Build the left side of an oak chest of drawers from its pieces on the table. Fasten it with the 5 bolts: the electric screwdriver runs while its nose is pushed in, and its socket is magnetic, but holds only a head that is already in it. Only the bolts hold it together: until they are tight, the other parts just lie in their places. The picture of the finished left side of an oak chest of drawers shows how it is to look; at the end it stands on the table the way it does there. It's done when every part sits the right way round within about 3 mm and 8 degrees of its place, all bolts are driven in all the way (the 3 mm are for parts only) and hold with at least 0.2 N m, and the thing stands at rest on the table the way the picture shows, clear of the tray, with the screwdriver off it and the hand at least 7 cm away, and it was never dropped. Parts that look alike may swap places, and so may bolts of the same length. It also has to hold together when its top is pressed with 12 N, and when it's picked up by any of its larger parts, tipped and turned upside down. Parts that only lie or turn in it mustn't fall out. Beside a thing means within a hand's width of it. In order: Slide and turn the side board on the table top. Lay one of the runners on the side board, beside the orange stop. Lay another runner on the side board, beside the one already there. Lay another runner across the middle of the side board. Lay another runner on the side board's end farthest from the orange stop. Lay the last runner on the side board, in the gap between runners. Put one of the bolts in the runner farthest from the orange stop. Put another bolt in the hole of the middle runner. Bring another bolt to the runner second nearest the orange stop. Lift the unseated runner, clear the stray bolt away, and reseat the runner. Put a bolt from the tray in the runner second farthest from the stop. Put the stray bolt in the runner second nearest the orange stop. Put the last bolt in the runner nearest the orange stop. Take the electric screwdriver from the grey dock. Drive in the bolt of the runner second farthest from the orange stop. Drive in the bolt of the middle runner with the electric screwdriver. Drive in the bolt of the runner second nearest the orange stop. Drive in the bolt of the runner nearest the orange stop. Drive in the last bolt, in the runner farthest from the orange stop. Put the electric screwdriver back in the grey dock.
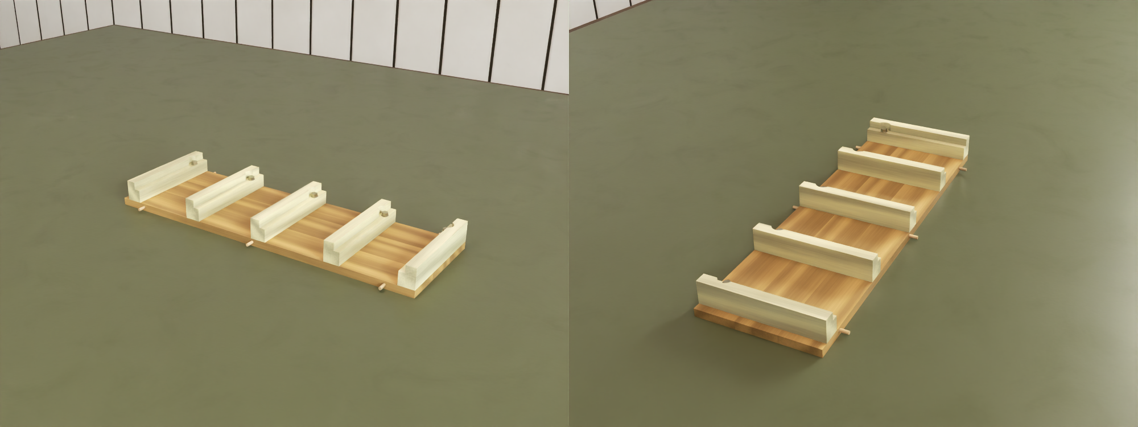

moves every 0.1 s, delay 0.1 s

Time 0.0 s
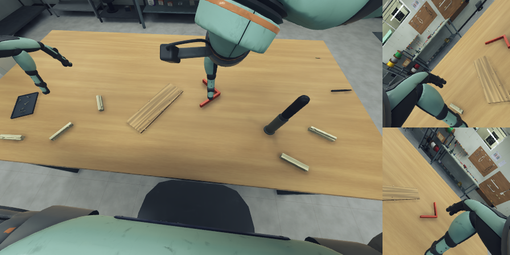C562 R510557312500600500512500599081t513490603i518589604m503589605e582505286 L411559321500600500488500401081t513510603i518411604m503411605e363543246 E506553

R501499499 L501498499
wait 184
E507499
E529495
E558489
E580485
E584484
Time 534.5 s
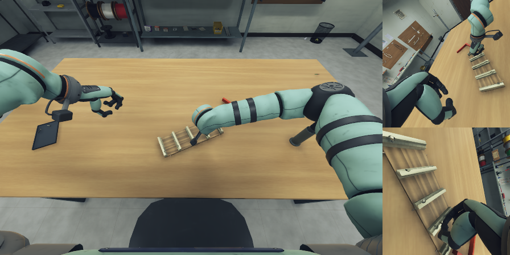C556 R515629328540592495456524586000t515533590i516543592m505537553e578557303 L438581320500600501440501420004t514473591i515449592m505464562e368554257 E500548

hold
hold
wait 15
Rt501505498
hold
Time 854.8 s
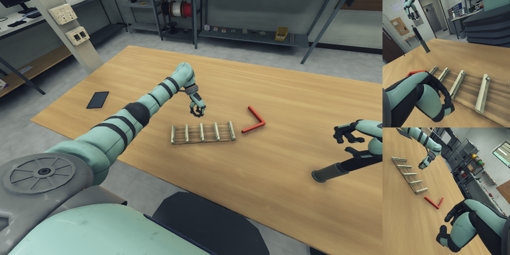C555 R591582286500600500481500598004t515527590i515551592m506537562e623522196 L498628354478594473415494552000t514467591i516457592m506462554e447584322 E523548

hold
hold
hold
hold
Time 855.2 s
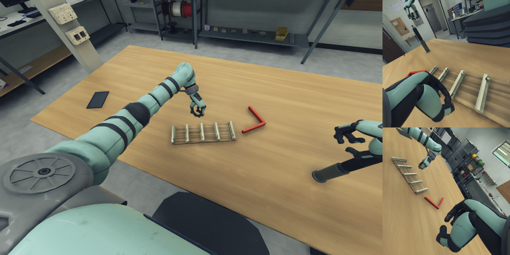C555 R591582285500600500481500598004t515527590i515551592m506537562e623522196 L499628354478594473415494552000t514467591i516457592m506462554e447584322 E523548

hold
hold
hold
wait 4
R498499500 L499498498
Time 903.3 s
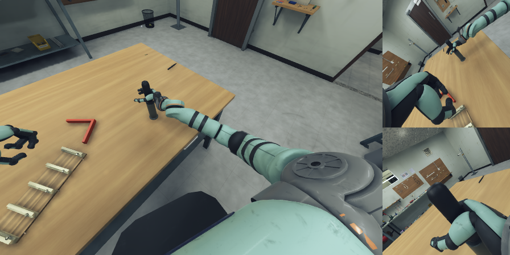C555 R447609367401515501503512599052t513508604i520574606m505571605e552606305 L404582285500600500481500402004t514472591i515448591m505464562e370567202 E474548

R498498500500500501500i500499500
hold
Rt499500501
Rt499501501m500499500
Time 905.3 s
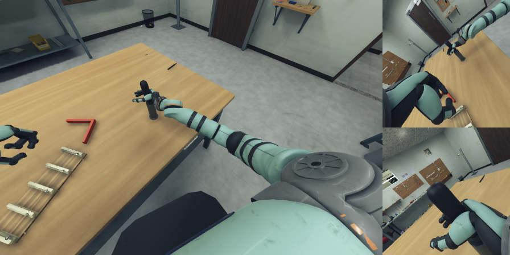C555 R445609367401514502503512599028t513507605i520548606m505547606e550606305 L404582285500600500481500402004t514472591i515448591m505464562e370567202 E474548

Rt501515499i498493497m500494497
Rt502530494i496486494m499488493
Rt504541486i495482491m498482489
Rt503533486i495484492
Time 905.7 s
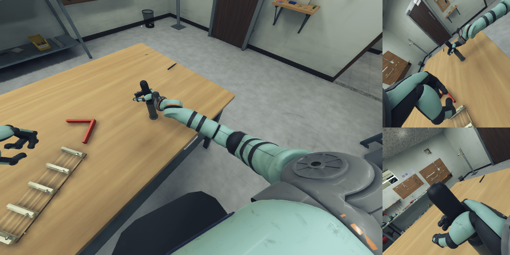C555 R445609367401514501503512599007t513519604i518538603m505539603e550606305 L404582285500600500481500402004t514472591i515448591m505464562e370567202 E474548

Rt503524489i494484490m498488494
Rt503520491i492482488m499493497
Ri492482488
R501499499t504521490m499496498
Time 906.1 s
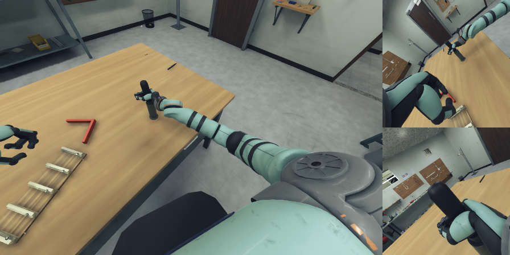C555 R445609367401515501503512599000t512533600i519535603m503526597e550606305 L404582285500600500481500402004t514472591i515448591m505464562e370567202 E474548

Rt505522490i492485490
hold
Ri492484489
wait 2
R501498499i492483488
R501496500
R501492500t506520490
R501485499i492483488e502494507
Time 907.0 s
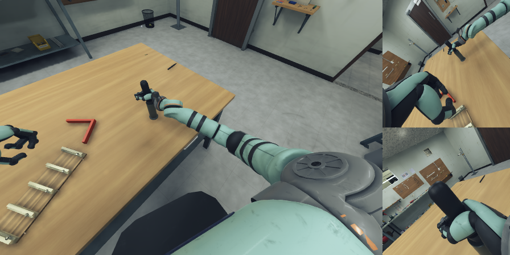C555 R445609367401515501503512599000t512534600i519535603m503526597e550605305 L404582285500600500481500402004t514472591i515448591m505464562e370567202 E474548

R501477498
R501472498
R501467499500500499500
R500464499
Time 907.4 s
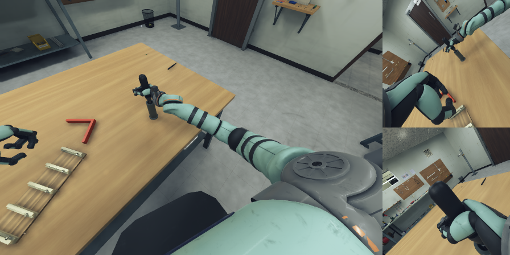C555 R445600367401514502503512599000t512534600i519535603m503526597e552603308 L404582285500600500481500402004t514472591i515448591m505464562e370567202 E474548

R500463499i491482487
R501464499e500483515
R501467499
R502472499
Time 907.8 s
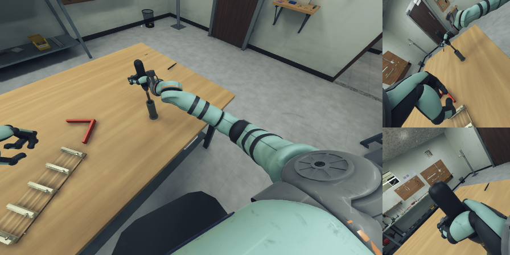C555 R445585367401515502503512599000t512534600i519535603m503526597e552597313 L404582285500600500481500402004t514472591i515448591m505464562e370567202 E474548

R502480499t507520491
R501487499
R501492499
Ri491481486
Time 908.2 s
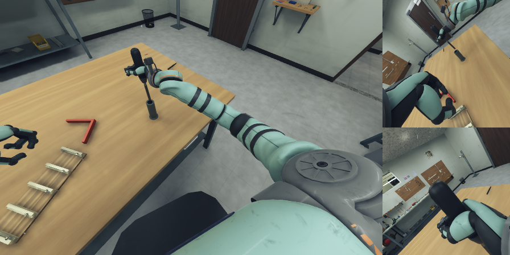C555 R445577367401515502503512599000t512534601i519535603m503526597e551593316 L404582285500600500481500402004t514472591i515448591m505464562e370567202 E474548

Rt507520490
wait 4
Ri490480485
hold
Rt508519491
hold
hold
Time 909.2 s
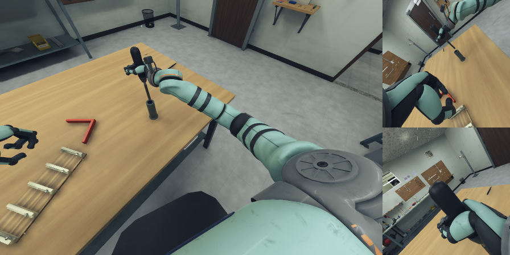C555 R445576367401515502503512599000t512534601i518534603m503526598e551593316 L404582285500600500481500402004t514472591i515448591m505464562e370567202 E474548

hold
hold
hold
Ri490480484
Ri490479484
hold
Rt509519491
hold
hold
hold
Ri490479483
hold
hold
hold
Ri490480484
hold
Rt510519491
Ri490479483
hold
hold
hold
hold
hold
Ri489479482
hold
hold
hold
hold
Rt511519491
Ri489479482
hold
hold
hold
hold
hold
hold
hold
Ri489478481
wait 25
B499502500
B496510500
B491520500
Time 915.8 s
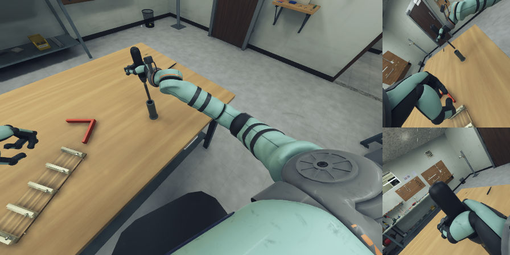C555 R445576367401515502503512599000t512534601i518533602m503526597e551593316 L404582285500600500481500402004t514472591i515448591m505464562e370567201 E474548

B486530500
B482539501
B479547501
B477552501
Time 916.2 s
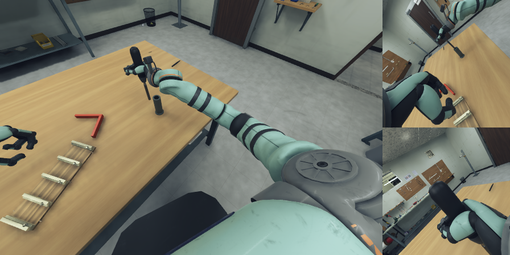C555 R445576366401514501503513599000t512534601i518533602m503526597e550593315 L404582284500600500481500402004t514472591i515448591m505464562e369567200 E474548

Ri489478480 B475556501
B474558501
R501498499 B474558500
Ri489478481 B475556501
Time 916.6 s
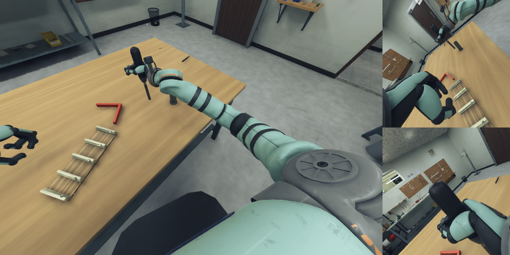C555 R445576367401515502503512599000t512534601i517532601m503525597e551593316 L404582285500600500481500402004t514472591i515448591m505464562e370567201 E474548

B477552501
B480545501
B483538500
B487530500
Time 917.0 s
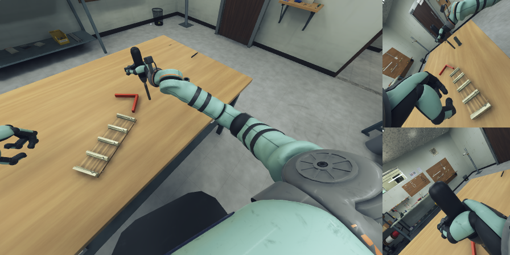C555 R445576367401515502503512599000t512534601i518533602m503525597e553593317 L405582286501600501481501402004t514472591i515448591m505464562e371567203 E474548

B492519500
B496508500
hold
hold
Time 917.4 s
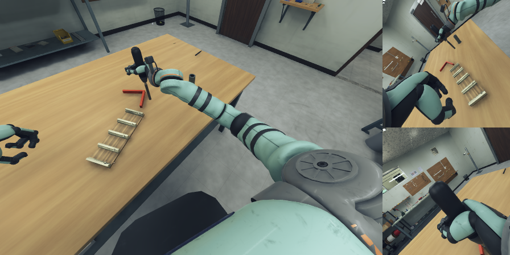C555 R446576368401515502504512599000t512534601i518533602m503525597e553593317 L405582286500600500481501402004t514472591i515448591m505464562e371567203 E474548

hold
hold
hold
hold
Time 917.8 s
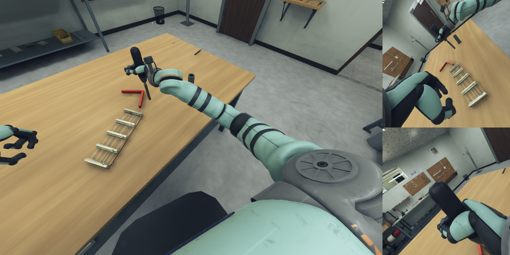C555 R445576367401515502503512599000t512534601i518533602m503525597e551593316 L404582285500600500481500402004t514472591i515448591m505464562e370567201 E474548

hold
hold
hold
hold
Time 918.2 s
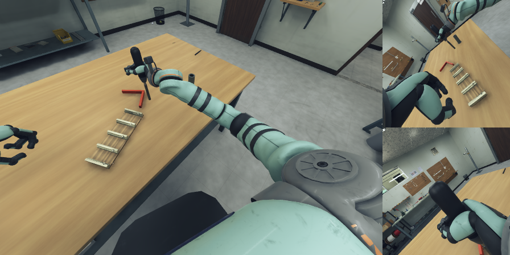C555 R445576367401515502503512599000t512534601i518533602m503525597e551593316 L404582285500600500481500402004t514472591i515448591m505464562e370567202 E474548

hold
E510500
E535500
E565500
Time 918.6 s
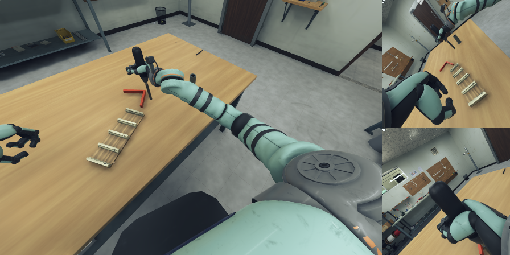C555 R452576369401515506508512599000t512534601i518533602m503525597e556593314 L407582290500600500477500403004t514472591i515448591m505464562e369567208 E477548

E585500
E585500
E564500
hold
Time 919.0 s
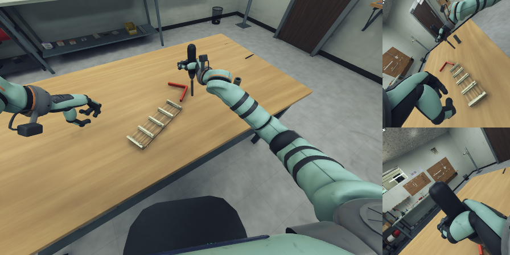C556 R497576377408515536538512592000t512534601i518533602m503525597e578593292 L430581315500600500448500415004t514472591i515448591m505464562e368567248 E495548

hold
hold
hold
hold
hold
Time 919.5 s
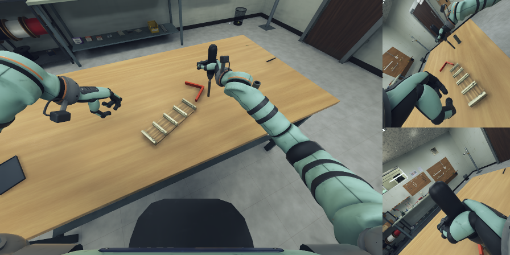C556 R509576376411515544546512588000t512534601i518533602m503525597e583593285 L437581320500600500441500419004t514472591i515448591m505464562e370567259 E500548

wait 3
R498498497500499500500 L502501501500501499500
R494499494500498500500 L504504503501502498500t500497500i500501500
R488502488500497500500 L508508507501504497500t500494500i500505500
R480504483501495500500 L512514512501507495500
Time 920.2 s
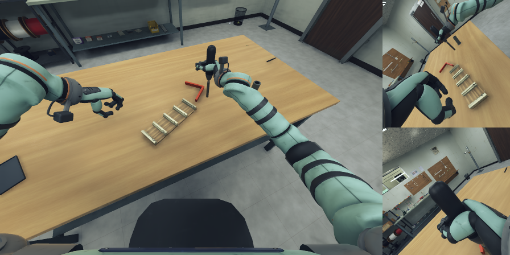C556 R507576375410514542544512589000t512534601i518533601m503525597e583593285 L438583321503600501439502421002t514471591i515449591m505464562e371569260 E500548

R472506478501492500500 L515520518502510493500t500496500i500505500
R467507474501490500500 L518524521502511492500t500497500i500505500
R465508473501490501500e490507498 L520525523503511491500t500497500i501505500e528538512
R465508474501490501500 L521525523503512491500t500499500i500502500
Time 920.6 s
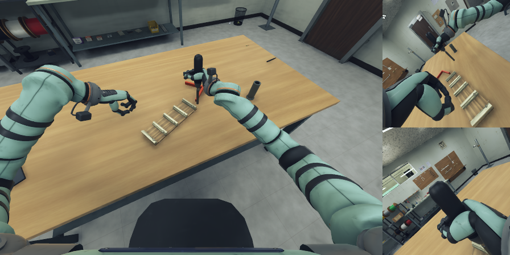C556 R493580365406513531533511594000t512534601i518532601m503525597e579597283 L446593330514599501428510431000t514466591i516454592m505464562e378581264 E500548

R465508473501490501500 L520525523503512491500t501498498i501503498m500500499
R466508473502490501500 L520526523503512490500m500500498
R466508473502490500500e488503500 L519526523503512491500m500500497
R466507473501490500500 L519525523503511491500t500498499
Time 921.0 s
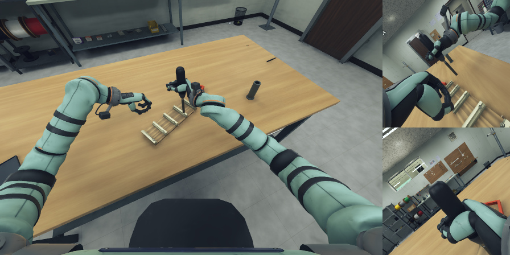C556 R477584353402510517518509598000t512534601i518532601m503525597e573601281 L455605341528596500419524446000t515465590i516456591m505464561e391594269 E500548

R466507473501490501500 L519525523503511491500m500500498
R466507473501490501500e485501501 L519525523503511491500
R469509474501491500500 L517525521503510492500
R473511477501492500500 L514524518503509493500m500500499
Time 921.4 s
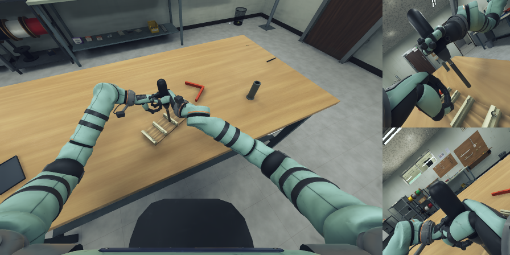C556 R459590340400509501502508600000t512534601i518532601m503525597e564603280 L465619352543590496415538464000t515465590i516456591m505464558e409600278 E500548

R481513484501494500500 L511522512502506495500
R489514490501496500500 L507519507501503498500
R495511493t512519491 L503513503501502499500
R499507497 L501507500
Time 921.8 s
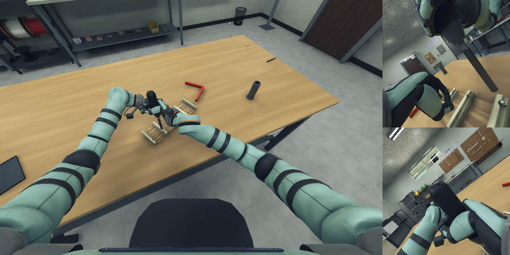C556 R453596335400508495496506600000t512534601i517532601m503525597e560605279 L468627356547588494415543470000t515465590i516456591m505464558e416599282 E500548

R501503498 L501503499
hold
R501498499
hold
hold
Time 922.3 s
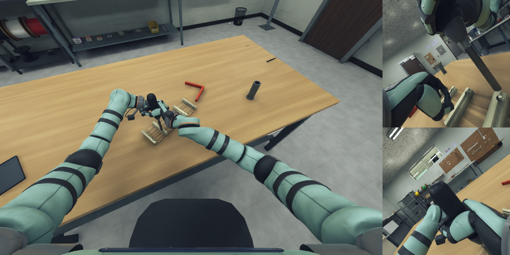C556 R453597335400508495496506600000t512534601i517532601m503525597e560606278 L468629357547588494415544471000t515465590i516456591m505464558e417599283 E500548

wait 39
R501499499
R501500500
R501502500
R502504501
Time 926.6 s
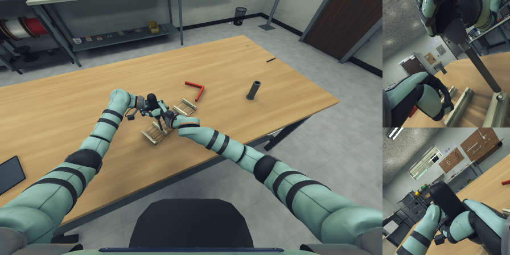C556 R453598336400508495496506600000t512534601i517532601m503525597e560606278 L468629357547588494415544471000t515465590i516456591m505464558e417599283 E500548

R502504500
R501503499
R501502499
R501500499
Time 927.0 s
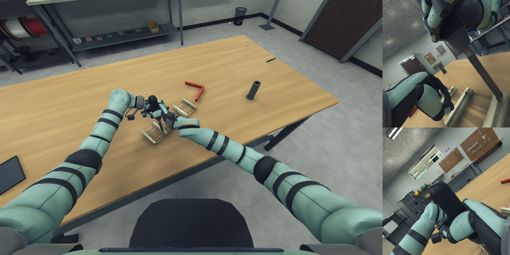C556 R453601336400508495496506600000t512534601i517532601m503525597e560606278 L468629357547588494415544471000t515465590i516456591m505464558e417599283 E500548

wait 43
R501499499
R501500499
R501501499
R501501499
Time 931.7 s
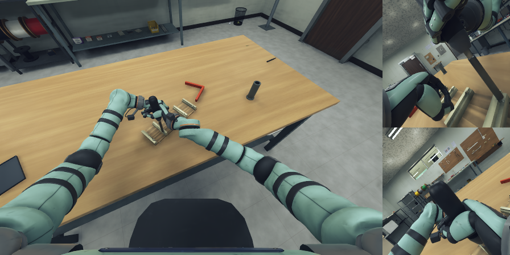C556 R453601336400508495496506600000t512534601i517532601m503525597e560606277 L468629357547588494415544471000t515465590i516456591m505464558e417599283 E500548

R501502499
R501504499
R501504499i489478481
R501504499
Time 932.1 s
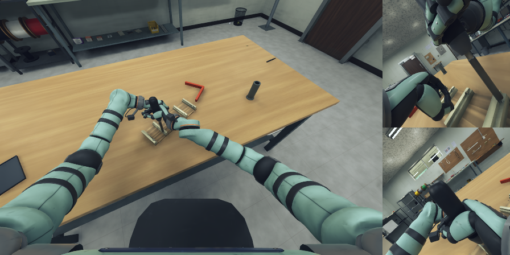C556 R453602336401509495495506600000t512534601i517532601m503525597e560607278 L468629357547588494415544471000t515465590i516456591m505464558e417599283 E500548

hold
R501502500
R501502500
hold
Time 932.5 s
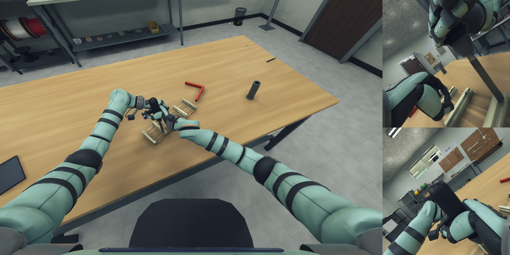C556 R453603336401510495495506600000t512534601i518533602m503525597e560607278 L468629357547588494415544471000t515465590i516456591m505464558e417599283 E500548

hold
hold
hold
R501502499
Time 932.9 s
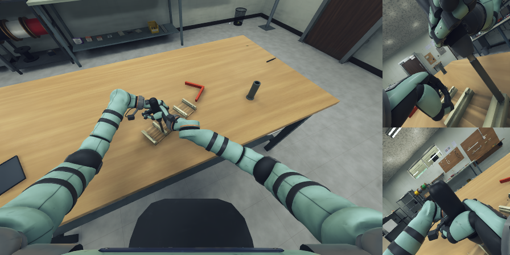C556 R453604336401510495495506600000t512534601i518533602m503525597e560607278 L468629357547588494415544471000t515465590i516456591m505464558e417599283 E500548

hold
hold
R501502500
R502502500
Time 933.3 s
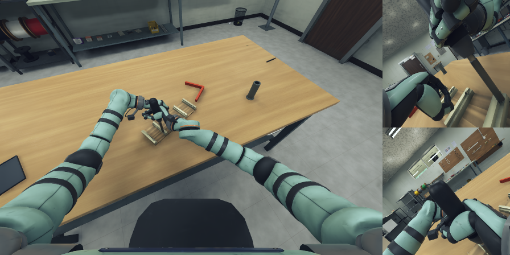C556 R453604336401510495495506600000t512534601i518533602m503525597e560607277 L468629357547588494415544471000t515465590i516456591m505464558e417599283 E500548

hold
R501502500
R501502499
R501502499
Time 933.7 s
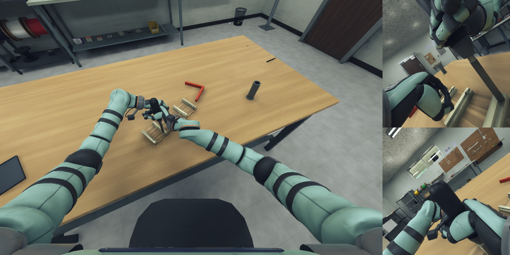C556 R453604337401510495495506600000t512534601i518533602m503525597e560607278 L468629357547588494415544471000t515465590i516456591m505464558e417599284 E500548

hold
R501502499
hold
R501502500
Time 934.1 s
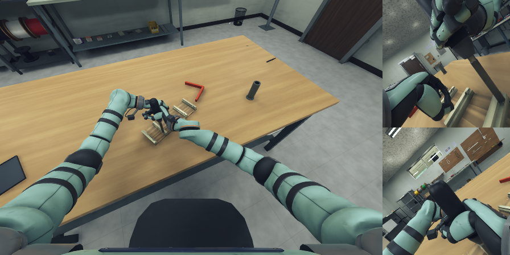C556 R453604336401510495495506600000t512534601i518533602m503525597e560607277 L468629357547588494415544471000t515465590i516456591m505464558e417599284 E500548

R501503500
hold
hold
R501503499
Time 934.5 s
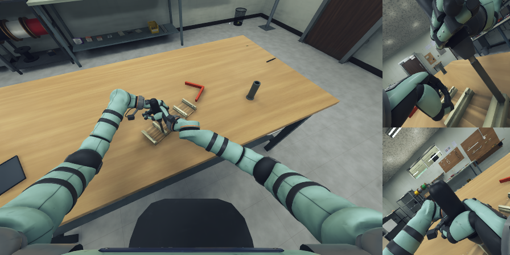C556 R453605336401510495495506600000t512534601i518533602m503525597e560607277 L468629357547588494415544471000t515465590i516456591m505464558e417599284 E500548

hold
hold
R501503500
hold
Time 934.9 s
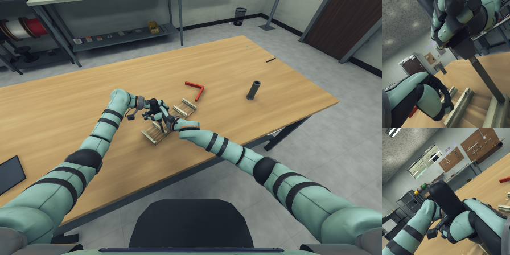C556 R453605336401510495495506600000t512534601i518533602m503525597e560607277 L468629357547588494415544471000t515465590i516456591m505464558e417599284 E500548

R501504500
hold
hold
hold
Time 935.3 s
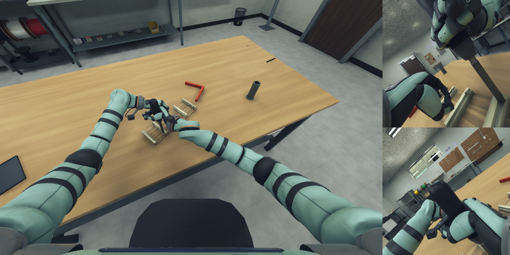C556 R453605336401510495495506600000t512534601i518533602m503525597e560607278 L468629357547588494415544471000t515465590i516456591m505464558e417599284 E500548

hold
hold
R501504500
hold
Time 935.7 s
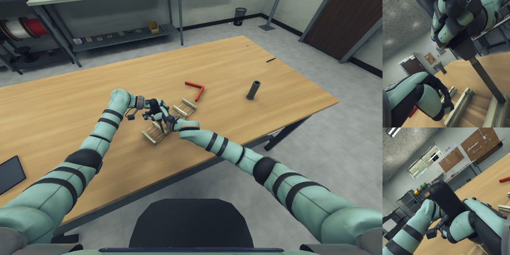C556 R453605336401511495495506600000t512534601i518533601m503525597e560607278 L468629357547588494415544471000t515465590i516456591m505464558e417599284 E500548

hold
hold
R501504500
hold
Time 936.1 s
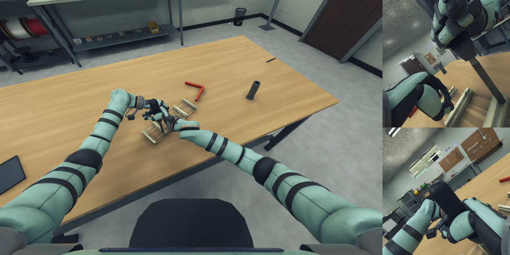C556 R453605337401511495495506600000t512534601i518532601m503525597e559607278 L468629357547588494415544471000t515465590i516456591m505464558e417599284 E500548

hold
hold
hold
hold
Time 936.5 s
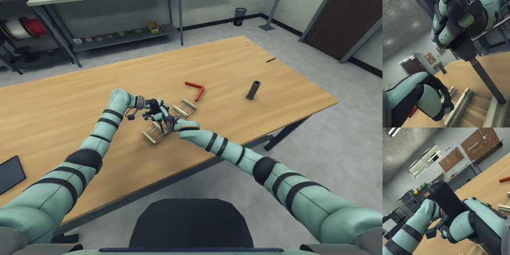C556 R453605337401511495495506600000t512534601i518532601m503525597e559607278 L468629357547588494415544471000t515465590i516456591m505464558e417599284 E500548

hold
hold
Ri489479482
Ri489478481
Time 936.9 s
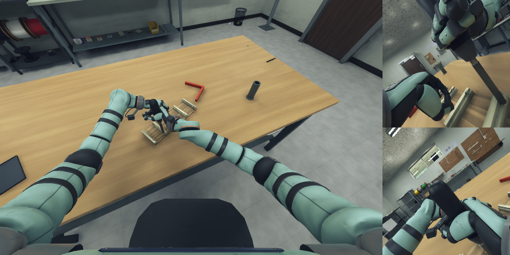C556 R453605336401510494495506600000t512535601i518533602m503525597e560607278 L468629357547588494415544471000t515465590i516456591m505464558e417599284 E500548

hold
Ri489477480
hold
hold
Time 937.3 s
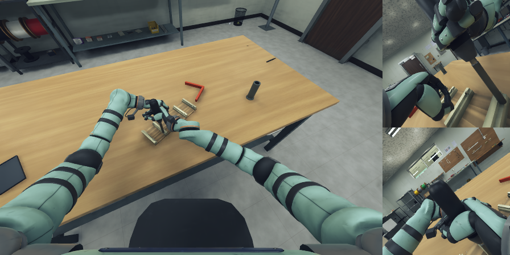C556 R453605337401510495495506600000t512535601i518533602m503525597e559607278 L468629357547588494415544471000t515465590i516456591m505464558e417599284 E500548

hold
hold
hold
hold
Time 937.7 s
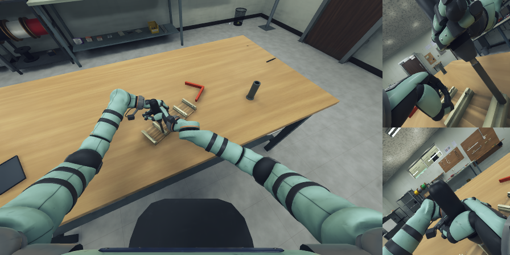C556 R453605337401510495496506600000t512535601i518533602m503525597e559607277 L468629357547588494415544471000t515465590i516456591m505464558e417599284 E500548

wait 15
R501502499
R501500499
R501497499
R500497497502500501500e500500500
R498499494504500499500
